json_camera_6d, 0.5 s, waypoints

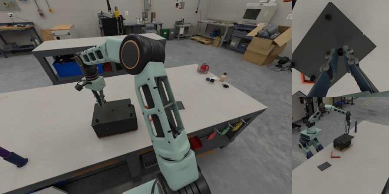R -273 39 679, 1 76 64, -94 -21 27, 15. Base. Camera 691, 0 -76 -65
{"arm": {"position": [-0.273, 0.039, 0.679], "rotation": [-0.346, 0.608, -0.715, -0.938, -0.214, 0.273], "gripper": 0.015}, "base": [0.000, 0.000, 0.000]}

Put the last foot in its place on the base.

{"arm": {"position": [-0.319, 0.061, 0.687], "rotation": [-0.205, 0.634, -0.746, -0.979, -0.132, 0.158], "gripper": 0.000}, "base": [0.000, 0.000, 0.000]}
